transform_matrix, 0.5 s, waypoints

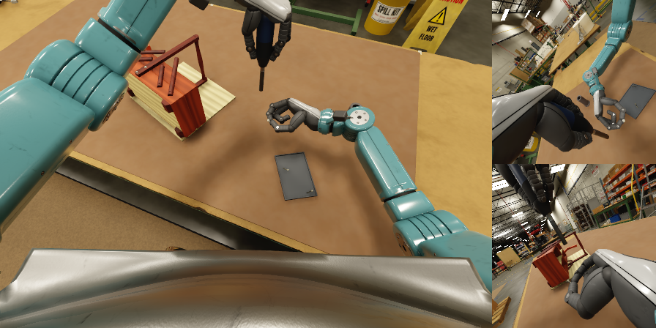R 495 -50 887, -31 89 -32, 94 34 1, 0, tips 18 41 105, 19 54 107, 6 45 63. L 554 -37 1060, 8 -5 -100, 2 100 -4, 24, tips 20 -18 125, 25 -58 126, 6 -55 126. Base. Camera 128 1 1353, 46 1 -89, 2 -100 0
right matrix: -0.119 0.942 -0.315 0.495 0.297 0.336 0.894 -0.050 0.947 0.013 -0.320 0.887; gripper: 0.000; thumb: 0.018 0.041 0.105; index: 0.019 0.054 0.107; middle: 0.006 0.045 0.063
left matrix: -0.997 0.020 0.078 0.554 0.016 0.999 -0.046 -0.037 -0.079 -0.044 -0.996 1.060; gripper: 0.024; thumb: 0.020 -0.018 0.125; index: 0.025 -0.058 0.126; middle: 0.006 -0.055 0.126
base: 0.000 0.000 0.000

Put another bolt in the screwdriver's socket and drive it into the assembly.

right matrix: -0.014 0.984 -0.180 0.534 -0.007 0.180 0.984 -0.028 1.000 0.015 0.005 0.891; thumb: 0.018 0.045 0.103; index: 0.020 0.050 0.104
left matrix: -0.997 0.017 0.078 0.553 0.013 0.999 -0.046 -0.036 -0.079 -0.045 -0.996 1.061; gripper: 0.009; thumb: 0.019 -0.036 0.120; index: 0.023 -0.051 0.123; middle: 0.005 -0.043 0.119
